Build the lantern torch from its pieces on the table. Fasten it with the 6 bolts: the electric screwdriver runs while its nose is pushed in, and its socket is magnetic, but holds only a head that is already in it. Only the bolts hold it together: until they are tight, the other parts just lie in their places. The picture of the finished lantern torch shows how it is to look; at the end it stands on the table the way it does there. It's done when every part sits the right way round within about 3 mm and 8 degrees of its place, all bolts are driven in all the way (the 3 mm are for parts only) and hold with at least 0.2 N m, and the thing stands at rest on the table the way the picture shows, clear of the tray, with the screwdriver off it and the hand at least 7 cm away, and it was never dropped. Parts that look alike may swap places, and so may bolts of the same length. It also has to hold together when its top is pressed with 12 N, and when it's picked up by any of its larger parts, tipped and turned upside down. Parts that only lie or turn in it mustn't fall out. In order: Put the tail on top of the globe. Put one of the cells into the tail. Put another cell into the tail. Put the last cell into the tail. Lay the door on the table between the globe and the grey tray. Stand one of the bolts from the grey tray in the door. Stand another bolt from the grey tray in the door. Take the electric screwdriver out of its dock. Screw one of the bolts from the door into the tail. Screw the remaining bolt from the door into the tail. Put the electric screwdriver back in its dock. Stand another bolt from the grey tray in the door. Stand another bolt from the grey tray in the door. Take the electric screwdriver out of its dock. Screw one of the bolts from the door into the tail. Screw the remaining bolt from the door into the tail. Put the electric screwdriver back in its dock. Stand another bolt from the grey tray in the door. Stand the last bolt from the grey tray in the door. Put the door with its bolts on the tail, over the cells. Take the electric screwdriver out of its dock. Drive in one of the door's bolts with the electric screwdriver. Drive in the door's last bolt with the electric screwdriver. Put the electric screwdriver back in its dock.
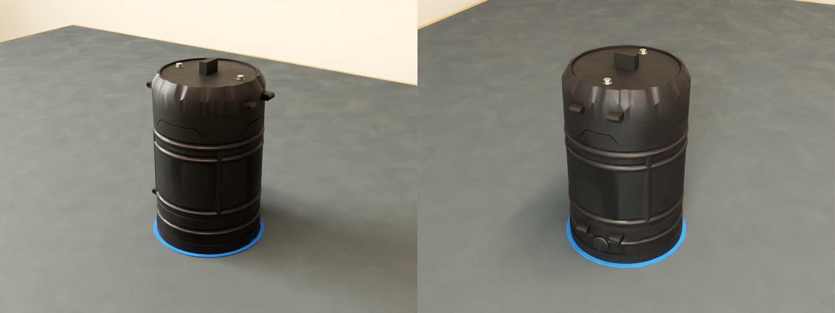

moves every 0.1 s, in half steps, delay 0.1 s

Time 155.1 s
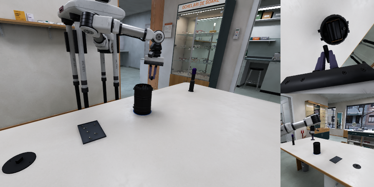C520 R518546444493600501401493513014e435474441

R421504438501492502500
R448522460e455518499
R474536482
R493530495
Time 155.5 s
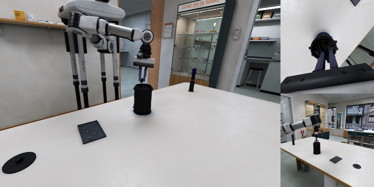C520 R504550433492600502401492509014e420477441

R499510498498500501500
hold
hold
hold
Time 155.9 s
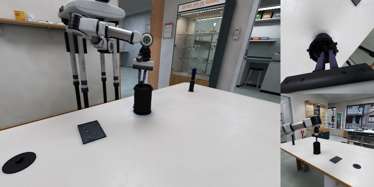C520 R504551433492600501401492509014e420477441

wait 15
R498504501
R497508500
R497512500500502500500
R499514498
R500516500
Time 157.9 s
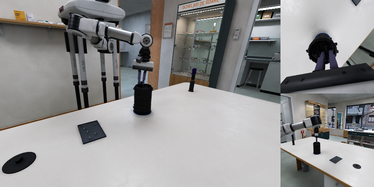C520 R504553433492600501401492510014e420478441

R500514500
R500510500
R500506500
R500504500
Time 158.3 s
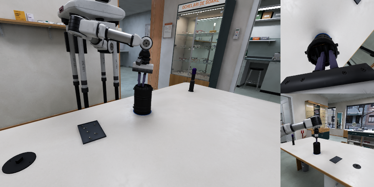C520 R504555433492600501401492510014e420479440

hold
R498506501500500500505
hold
hold
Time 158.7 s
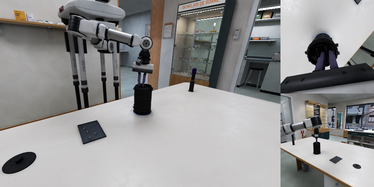C520 R504555433492600501401492510014e420479440

R500506500501500502500
hold
hold
R498506501
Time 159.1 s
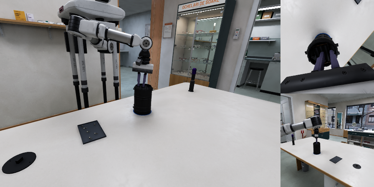C520 R504555433492600501401492510018e420479440

hold
hold
hold
hold
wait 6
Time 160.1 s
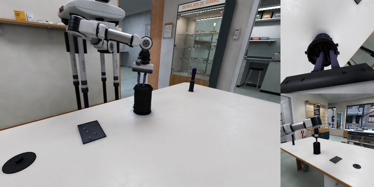C520 R504555433492600501401492510018e420479440

hold
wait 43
R498500501
R500488500
R500470500
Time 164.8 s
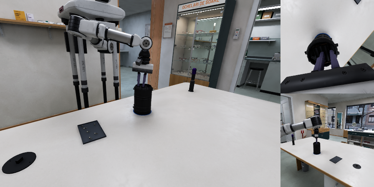C520 R503555433492600501401492510019e420479440

R503454500
R501452502
R501460502
R498474501
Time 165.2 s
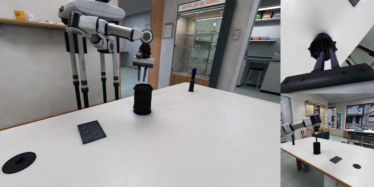C520 R504546433492600501401492510019e420475441

R500486500
hold
hold
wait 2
B500498500
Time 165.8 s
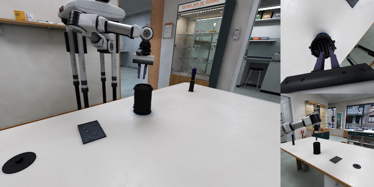C520 R504544433492600501401492510019e419473442

B502491500
B504482500
B506472500
B507466500
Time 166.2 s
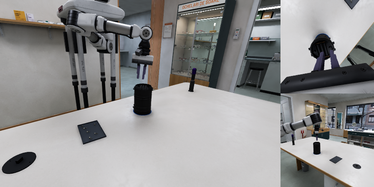C520 R502544431491600501401491510019e417473439

B508463500
B507464500
B506468500
B505475500
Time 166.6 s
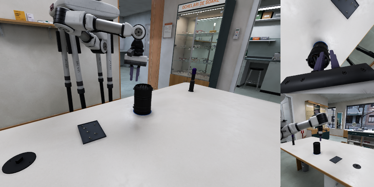C520 R493544419492600501401492510019e408473428

B504484500
hold
hold
hold
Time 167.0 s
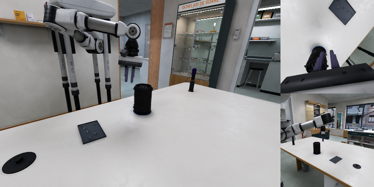C520 R488544413492600501401492510019e404473422

hold
hold
hold
hold
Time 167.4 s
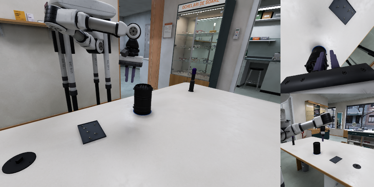C520 R488544413492600501401492510019e404473422

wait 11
R497500497
R484506487
R468512472
R446520452500498497500
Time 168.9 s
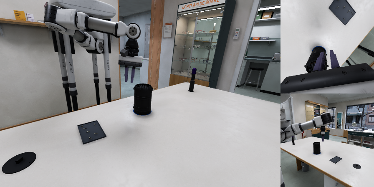C520 R486544412492600501401491510019e401474422

R429524435
R415526425
R414526421499500498500
R414524421500498497500
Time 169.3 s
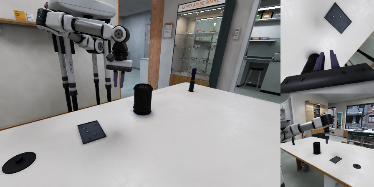C520 R472549398493600501401493509019e388478424

R415520422500498497500
R414520421
R414522418499498498500
R414522421
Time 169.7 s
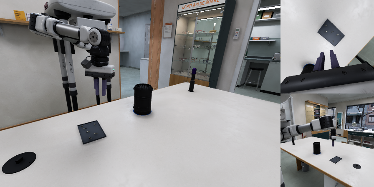C520 R454554382495600501400495508019e379482427

R414522424499498498500
R415526425497498497500
R418532425
R420536424500500497500
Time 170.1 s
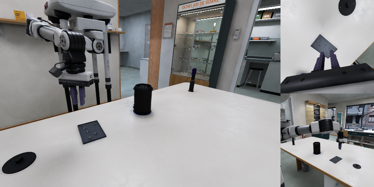C520 R439558368496600501400496506019e375486428

R422540424500498497505
R421544426
R422544427
R424544426499500498500
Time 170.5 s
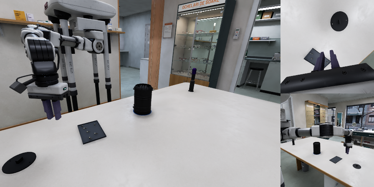C520 R423566353498600501400498505019e374493427

R426548426497498497505
R433554434497498497497
R443558446
R464556467
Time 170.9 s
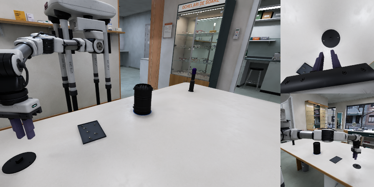C520 R407576338500600501400500504024e381502424

R486550486
R499530496
R502512499
hold
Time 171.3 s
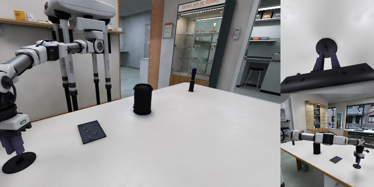C520 R402585334500600500400500504020e386509422

hold
hold
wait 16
R503510500
R504526502
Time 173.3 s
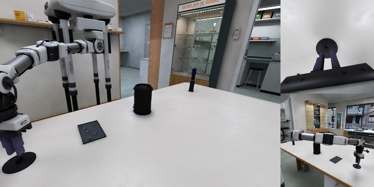C520 R403585334500600500400500504020e386509422

R506538500
R503540500
R502528499
hold
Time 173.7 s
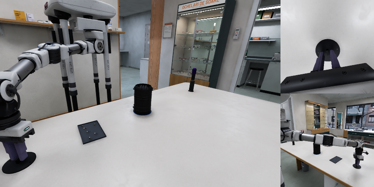C520 R404592334500600500400500504020e388513421

hold
R500500500500502500494
hold
R500500500500500500500
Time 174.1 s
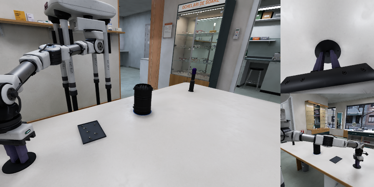C520 R403593334500600500400500505020e389514421

R500500500500500500495
hold
R500500500500500500497
hold
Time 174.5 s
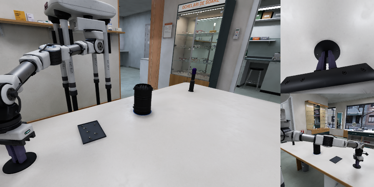C520 R403594334500600500400500505008e389514421

hold
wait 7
R500490500
R499474498
R497450500
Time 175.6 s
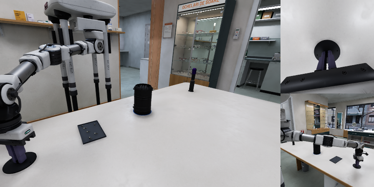C520 R403593334500600500400500505007e389514421

R496430501
R497426500
R500438500
R503462500
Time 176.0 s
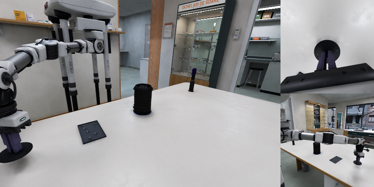C520 R403579334500600500400500505007e385505422

hold
R500498500
hold
hold
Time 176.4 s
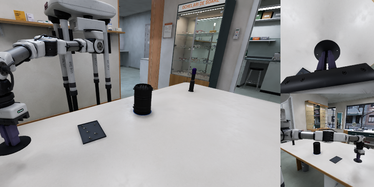C520 R403576334500600500400500505007e385504422

hold
B500503500
B500508500
B500516500
B500524500
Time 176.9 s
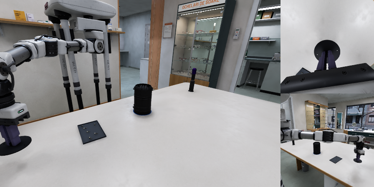C520 R404576335500600500400500505007e387504424

B500531500
B500536500
B500539500
B500541500
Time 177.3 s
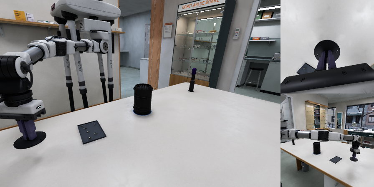C520 R414576343500600500400500505007e398504433

B500542500
B500541499
B499538499
R500500500 B499533500
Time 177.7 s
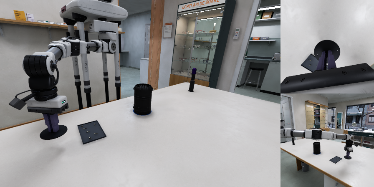C520 R427576354500600500400500505007e410504444

B500528500
B500521500
B500514500
hold
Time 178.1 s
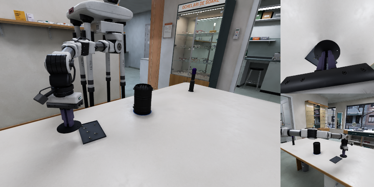C520 R434576361500600500400500505007e416504449

hold
hold
hold
hold
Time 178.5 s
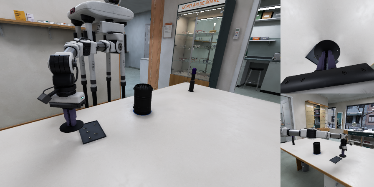C520 R435576362500600500400500505007e417504450

hold
hold
hold
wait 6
R503500503
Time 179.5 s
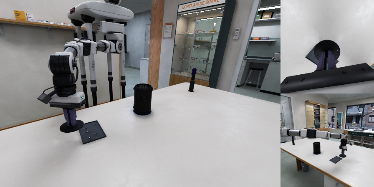C520 R435576362500600500400500505007e417504450

R516502513
R532504528
R553506547
R565508561
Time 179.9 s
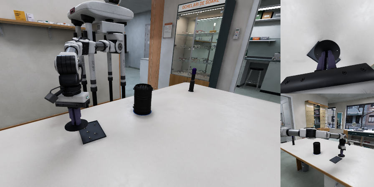C520 R440577366500600500400500505007e415503451

R575508570
R578510573
R582512575
R582514575
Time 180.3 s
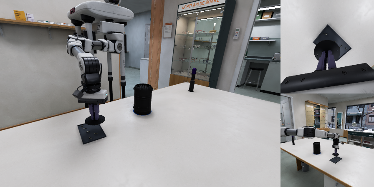C520 R457579382500600500400500505007e407499455

R582518572
R580522569
R571532558
R557542546
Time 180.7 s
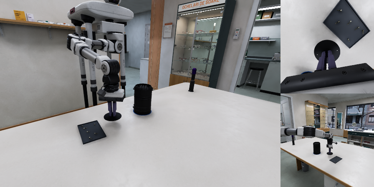C520 R471582395500600500400500505007e407499455

R533548527
R513544512
R498528501
hold
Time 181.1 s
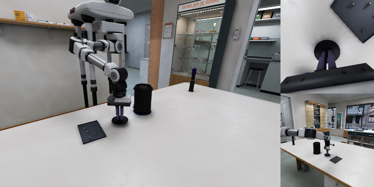C520 R477592399500600501400500505007e410503453

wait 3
R500500500
R500506500
R500510500
R500512500
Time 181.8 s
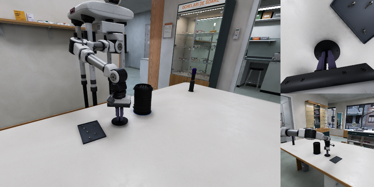C520 R477592399500600500400500505007e410504453

R500510500
hold
R500500500
hold
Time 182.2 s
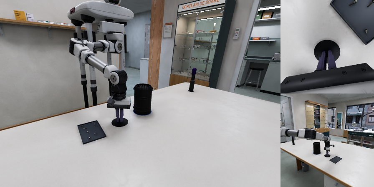C520 R477594399500600500400500505007e410505453

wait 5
R500500500500500500515
hold
hold
hold
hold
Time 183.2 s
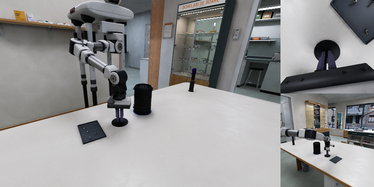C520 R477594399500600500400500505009e410504453

hold
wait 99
R498492501500496500500
R497470500500490500500
R482452494500482500494
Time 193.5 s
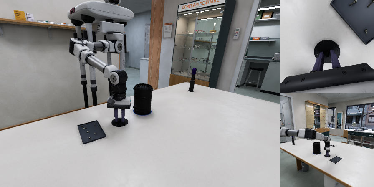C520 R477593399500600500400500503022e410503453

R453446482500472500500
R424456470500466500500
R405470460500464500500
R400488459500466500497
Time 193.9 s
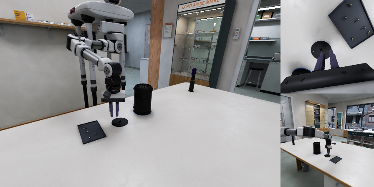C520 R466583395500600500401500483016e403498457

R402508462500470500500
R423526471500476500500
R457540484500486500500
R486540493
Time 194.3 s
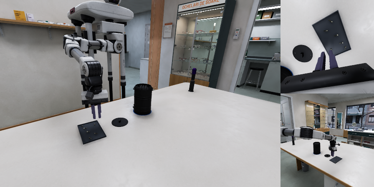C520 R450584389501600500406501466013e399500460

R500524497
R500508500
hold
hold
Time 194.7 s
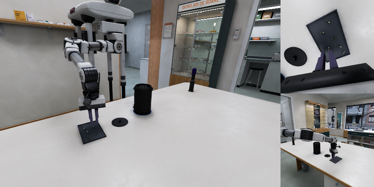C520 R448589388501600500407501464013e399504460

hold
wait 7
R500488500
R500470500
R502446499
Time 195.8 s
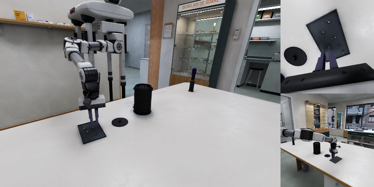C520 R448589388500600500407500464013e399503460

R502430499
R502430499
R499446498
R499468498
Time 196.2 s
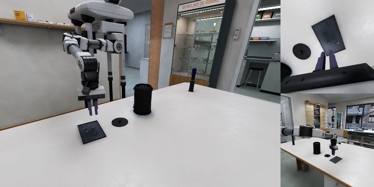C520 R448576388500600500407500464013e398496461

hold
R500496500
hold
hold
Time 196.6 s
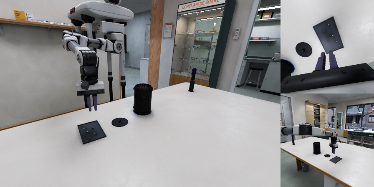C520 R448572388500600500407500464013e398494461

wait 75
R500504497
R500518484500504500500
R501538473500510500504
R501562467500512500500
